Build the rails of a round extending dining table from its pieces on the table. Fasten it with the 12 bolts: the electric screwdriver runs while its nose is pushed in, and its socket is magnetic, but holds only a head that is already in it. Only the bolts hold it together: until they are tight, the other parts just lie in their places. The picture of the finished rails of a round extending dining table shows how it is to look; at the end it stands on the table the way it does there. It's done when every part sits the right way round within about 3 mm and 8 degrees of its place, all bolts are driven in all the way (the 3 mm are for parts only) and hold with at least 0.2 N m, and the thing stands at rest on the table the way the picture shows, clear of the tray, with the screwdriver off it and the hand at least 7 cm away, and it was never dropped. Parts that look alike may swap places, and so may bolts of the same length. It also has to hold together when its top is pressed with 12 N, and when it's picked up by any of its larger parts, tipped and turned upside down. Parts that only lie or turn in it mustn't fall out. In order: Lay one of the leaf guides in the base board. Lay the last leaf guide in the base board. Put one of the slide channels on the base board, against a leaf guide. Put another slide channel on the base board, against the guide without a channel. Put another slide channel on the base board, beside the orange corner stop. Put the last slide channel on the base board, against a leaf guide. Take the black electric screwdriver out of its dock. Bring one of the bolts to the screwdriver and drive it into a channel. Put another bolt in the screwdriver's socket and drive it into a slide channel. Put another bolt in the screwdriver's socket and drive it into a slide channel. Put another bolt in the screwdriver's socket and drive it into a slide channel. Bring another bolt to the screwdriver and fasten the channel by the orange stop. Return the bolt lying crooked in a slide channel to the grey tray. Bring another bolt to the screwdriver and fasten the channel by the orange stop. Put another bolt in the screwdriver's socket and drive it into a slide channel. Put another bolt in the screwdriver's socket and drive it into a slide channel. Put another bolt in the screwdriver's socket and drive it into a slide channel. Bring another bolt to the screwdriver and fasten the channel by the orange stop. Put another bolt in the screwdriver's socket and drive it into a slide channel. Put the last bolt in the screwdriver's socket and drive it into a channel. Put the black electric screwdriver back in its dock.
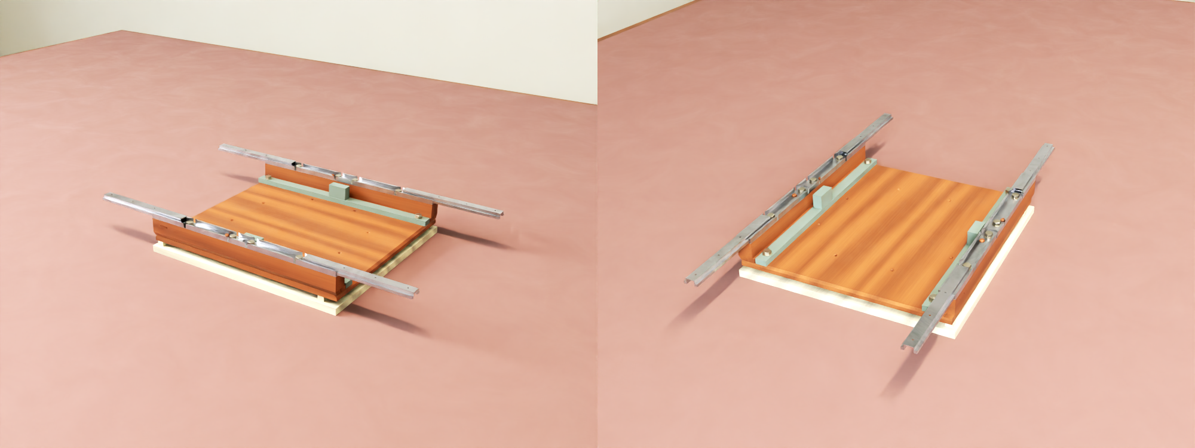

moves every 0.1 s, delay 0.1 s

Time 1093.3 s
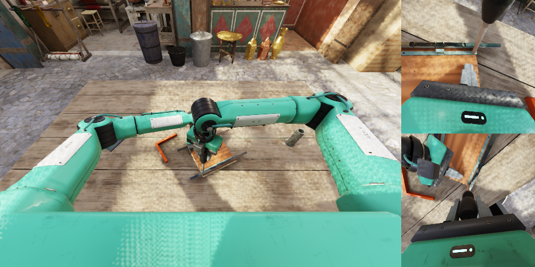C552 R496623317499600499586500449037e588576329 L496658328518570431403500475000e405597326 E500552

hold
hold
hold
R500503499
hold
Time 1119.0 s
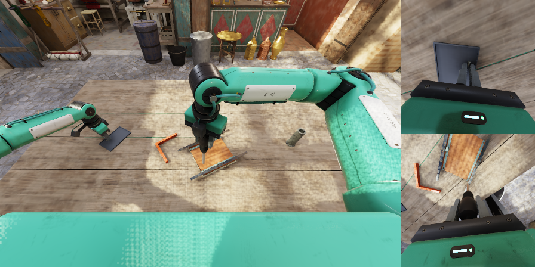C552 R496600317499600498586500449037e588558330 L364663367500600500416500554007e343575282 E500552

L500499499500500500493
hold
L501499499
hold
hold
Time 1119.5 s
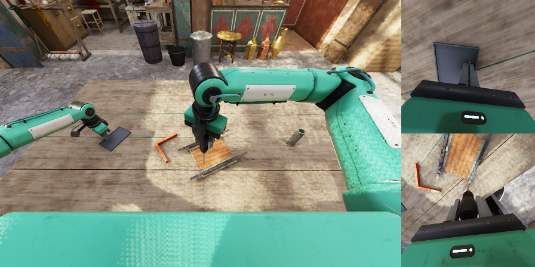C552 R496600317499600498586500449037e588558331 L364663367500600500416500554002e343575282 E500552

hold
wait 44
R503498500 L501497499
R510498503 L502489498
R518498507 L505478498500498499500e498491500
R527498511 L517469497498495497500
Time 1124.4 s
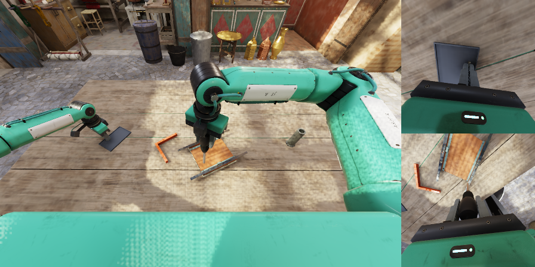C552 R498600318499600498586499449037e590558330 L364662367500600500416500554002e343575281 E500552

R534498515 L531467495496492494500
R538498517 L545478492493488491500
R538498517 L554491490491485489500
R537498518 L558497490490484489500
R537498518 L559498490490484489500e511506517
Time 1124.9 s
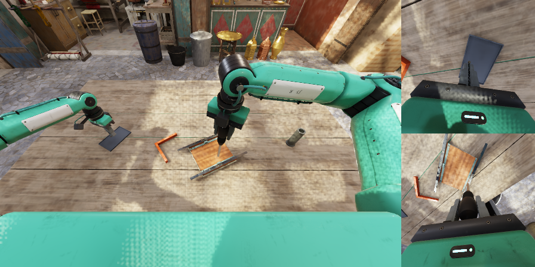C552 R514599326499600498586500449037e607559322 L381650364512599492408515538002e343572284 E500552

R537498517 L556498490489484490500
R535498516 L556498490489484490500
R527498512 L558498491488485490500
R518498508 L559497491487485491500
R509499503 L558496491487485491500e516510519
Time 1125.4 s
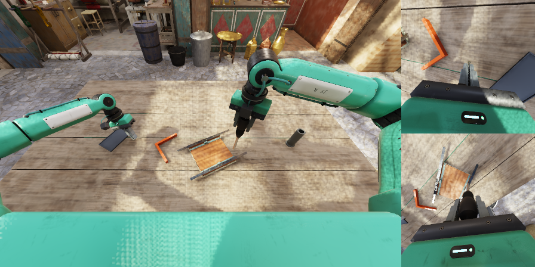C552 R533600335499600498586500449037e622561310 L414650359536590477407537501002e350579293 E500552

R503499500 L555496490487486491500
L555496490486487492500
L557497491485487492500
L557498491484487493500e521515519
L557498490483487493500
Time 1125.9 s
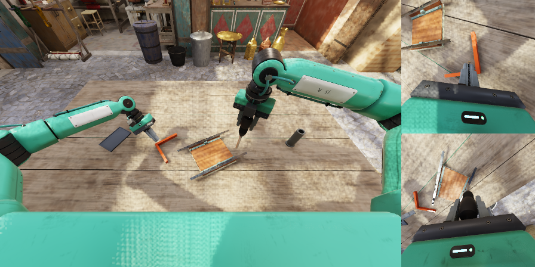C552 R534600335499600498586500449037e622561310 L441649354553578468416545471002e357584300 E500552

L557496490483488493500
L558496490483489493500
L557496491483490494500e528517517
L557495492482490494500
L556496492481491494500
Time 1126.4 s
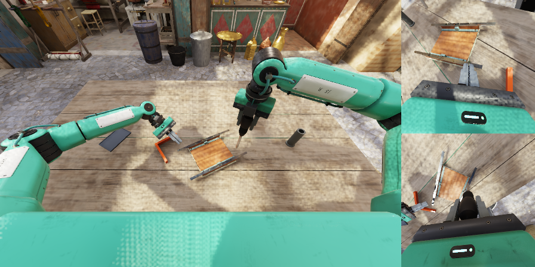C552 R534600335499600498586500449037e622560310 L471647349569559458430540441002e369593308 E500552

L555497491481491495500
L555496492481492495500e534520513
L555494492480493495500
L556494491480494495500
L555494490481494495500
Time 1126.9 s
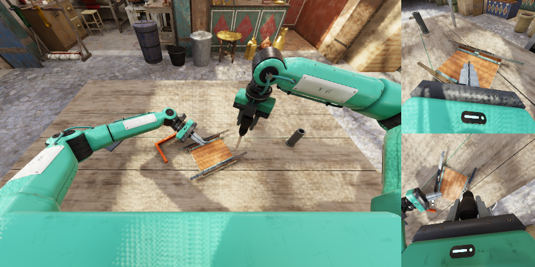C552 R534600335499600498586500449037e622560310 L503645345581534451444517419002e390605316 E500552

L550495489483496496500
L542495489487497497500e533521499
L537496486492498499500
L531498485
L524498486
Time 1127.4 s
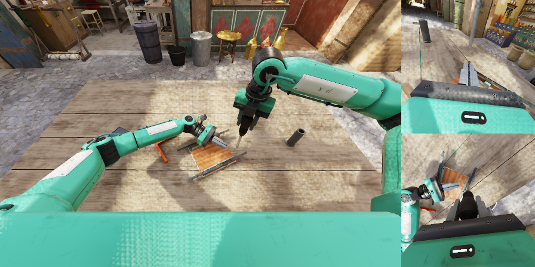C552 R534600335499600498586500449037e622560310 L527643339584518450449499414002e405614316 E500552

L517498489
L510499493500500499500
L505499496
hold
hold
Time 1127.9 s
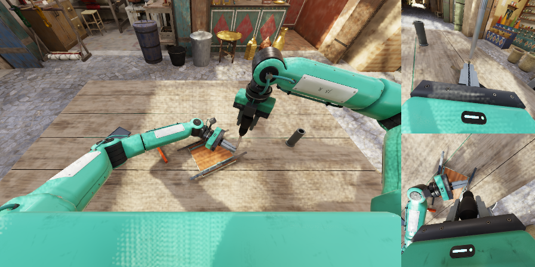C552 R534600335499600498586500449037e622560310 L534643335585518450449499414002e409616316 E500552

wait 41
L499498499
L499495499
L498492499
L498492499
L499495499501500500500
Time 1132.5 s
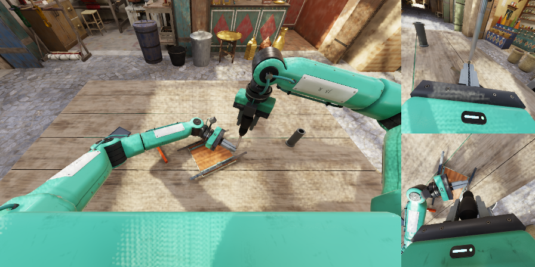C552 R534600335499600498586500449037e622560310 L534641335585518450449499414002e408615316 E500552

L499497499
hold
L500498498
hold
L501498499
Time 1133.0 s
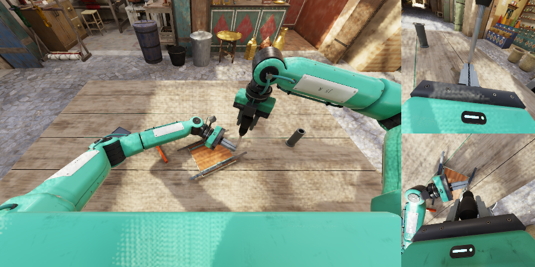C552 R534600335499600498586500449037e622560310 L534640335585518450449500414002e408614316 E500552

L500498500
hold
R499499499500500501500 L498498499
L498498498
hold
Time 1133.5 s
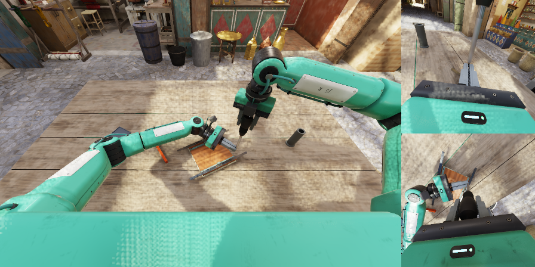C552 R534600335499600498586500449037e622560310 L534640335585518450449500414002e408614316 E500552

hold
L500498499
hold
R499499499501499500500
R499499499501491500500
R498499499500481500500 L499498499
R498499499500476500500
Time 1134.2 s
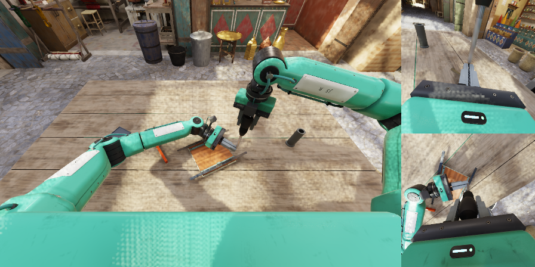C552 R534600335499600498590500457037e622561310 L534640335585518450449500414002e408614317 E500552

R498500499500474500500
R499500499500474501500e500500500
R499499499500474501500
R499499499500474500500
R499499499501474500500
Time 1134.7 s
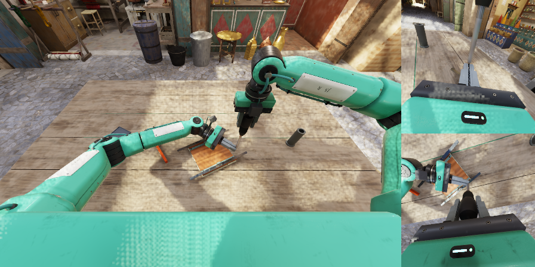C552 R534599336500600497600500498037e621560310 L534640335585518450449500414002e408614317 E500552

R499499499500474501500
R499498498500474500500
R499498498500474500500
R499497499500475500500
R499497499500482500500
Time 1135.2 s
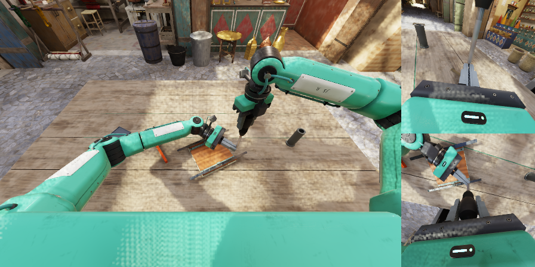C552 R534599335501600498588500548037e621561311 L534639335585518450449500414002e408614317 E500552

hold
hold
R499498499
hold
hold
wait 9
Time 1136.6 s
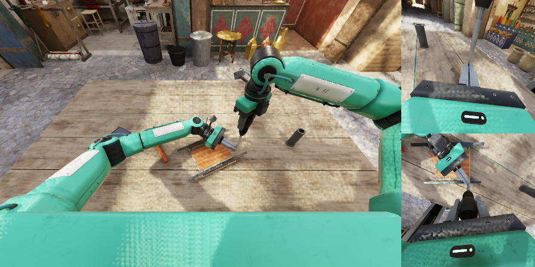C552 R534599335501600498582500558037e621561311 L534639335585518450449500414001e408614316 E500552

hold
hold
hold
hold
hold
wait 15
